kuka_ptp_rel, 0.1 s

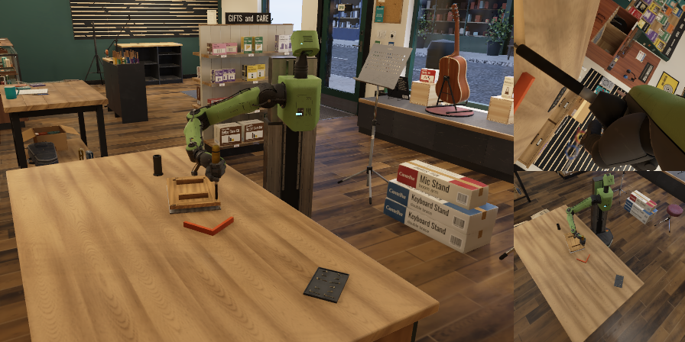R joints -12 72 90 23 -21, 567 -472 160, 96 -26 -5, 26 97 -4, 0, tips 35 64 103, 20 37 68, 5 36 68, -9 33 62. Torso joints 583. Base. Camera 2126 -595 750, -92 17 -34, 18 98 1

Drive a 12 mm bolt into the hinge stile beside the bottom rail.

PTP_REL {A1 0.06, A2 -0.67, A3 -0.04, A4 -0.36, A5 -0.56}
SET_torso({t1 2.8})
